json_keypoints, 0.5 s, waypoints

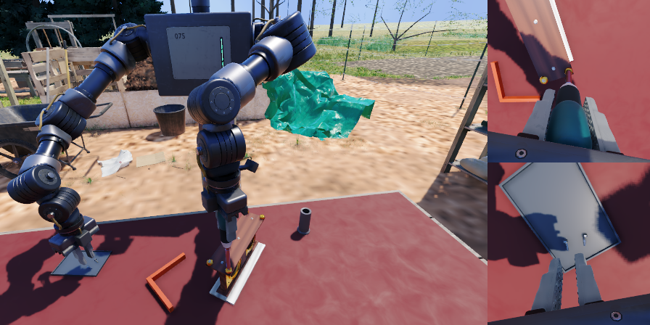R 550 -330 57, 0 0 -100, -95 32 0, 16. L 635 131 270, 1 0 -100, 82 57 0, 34. Base. Camera 1036 199 665, -88 -5 -48, -5 100 -2
{"right": {"points": [550.8, -329.6, 176.7, 567.6, -335.9, 56.6, 533.2, -324.2, 56.7]}, "left": {"points": [634.2, 131.6, 390.4, 657.0, 146.6, 270.4, 612.7, 115.5, 270.3]}, "base": [0.0, 0.0, 0.000]}

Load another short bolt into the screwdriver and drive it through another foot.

{"right": {"points": [551.1, -329.6, 176.6, 567.8, -335.8, 56.5, 533.4, -324.2, 56.6]}, "left": {"points": [636.2, 130.8, 389.2, 655.0, 143.2, 269.2, 618.5, 117.6, 269.2]}}
